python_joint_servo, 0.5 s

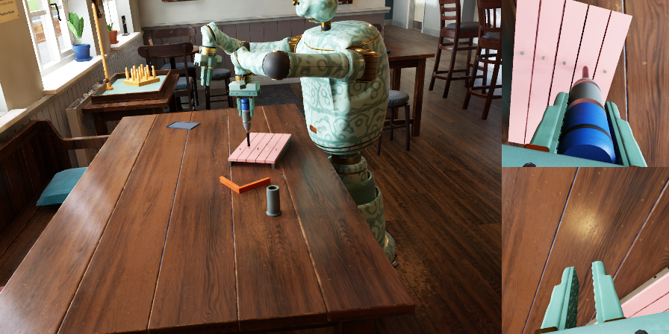R joints 89 59 -56 108 132 -134 -16, 513 -322 270, 21 0 -98, -92 -34 -20, 16. L joints 109 6 -94 98 130 -103 -3, 424 -42 192, -1 -1 -100, 81 -58 0, 35. Torso joints 260. Base. Camera 927 1586 683, -27 -88 -39, -94 32 -6
right.servo_j([1.547, 1.023, -0.979, 1.886, 2.295, -2.339, -0.272])
right.gripper.move(0.016)
left.servo_j([1.897, 0.113, -1.646, 1.706, 2.264, -1.795, -0.049])
left.gripper.move(0.035)
torso.move(0.260)
base.move(0.000, 0.000, 0.000)

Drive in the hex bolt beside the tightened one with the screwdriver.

left.servo_j([1.876, 0.113, -1.655, 1.709, 2.237, -1.783, -0.052])
left.gripper.move(0.025)
